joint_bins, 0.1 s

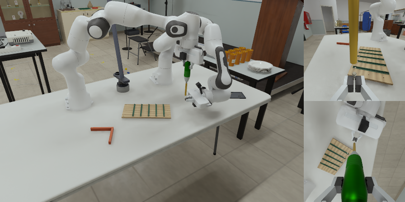R joints 29 32 25 75 -14 77 -36, 541 157 339, 1 -1 -100, 100 0 1, 36. L joints -22 46 21 111 60 88 29, 545 173 115, -34 -94 0, -94 34 0, 2. Camera 1429 -676 786, -73 48 -49, 55 83 0

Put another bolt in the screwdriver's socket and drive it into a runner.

128 128 128 128 128 128 128 1 128 128 128 128 128 128 128 16
